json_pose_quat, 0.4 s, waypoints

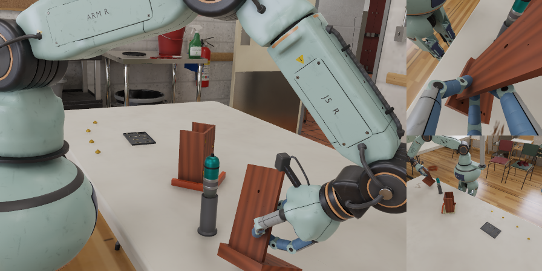R 330 -294 139, -20 72 -67, 96 1 -28, 0, tips 0 -11 146, 4 5 145, -6 4 144. Base. Camera -82 -750 494, 50 82 -29, 86 -50 6
{"arm": {"position": [0.330, -0.294, 0.139], "rotation": [0.366, -0.681, -0.608, -0.179], "gripper": 0.000, "thumb": [0.000, -0.011, 0.146], "index": [0.004, 0.005, 0.145], "middle": [-0.006, 0.004, 0.144]}, "base": [0.000, 0.000, 0.000]}

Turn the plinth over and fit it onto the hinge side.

{"arm": {"position": [0.375, -0.255, 0.169], "rotation": [0.345, -0.736, -0.581, 0.027], "gripper": 0.030, "thumb": [0.000, 0.015, 0.128], "index": [-0.025, -0.015, 0.117], "middle": [0.022, -0.013, 0.119]}}
